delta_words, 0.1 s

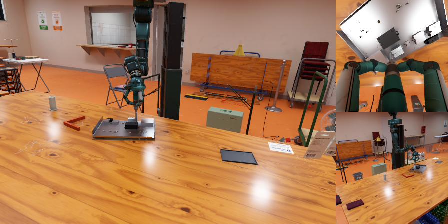R -160 367 1112, -2 100 0, -53 -1 85, 24, tips 0 -20 136, 18 11 136, -17 10 136. Base. Camera 494, 2 34 94, 100 -5 0

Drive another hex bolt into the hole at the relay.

R up 1 close 15t500515489i484483483m510484490 B500500500
